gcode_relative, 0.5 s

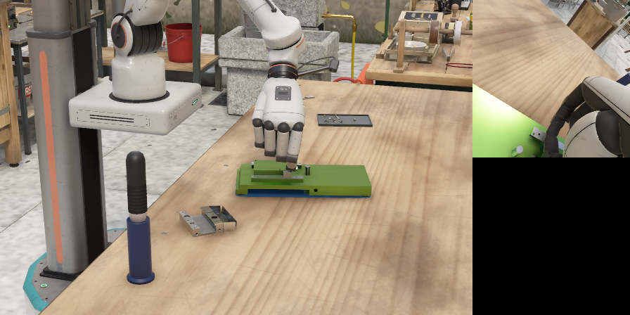R 597 -430 811, 0 0 -100, 21 -98 0, 0, tips 25 58 155, 27 74 157, 10 64 89, -15 61 79, -32 59 72. Base. Camera 948 -1983 1415, -27 90 -34, 96 29 0

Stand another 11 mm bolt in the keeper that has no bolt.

G91 G1 X1.5 Y-0.9 Z-2.8
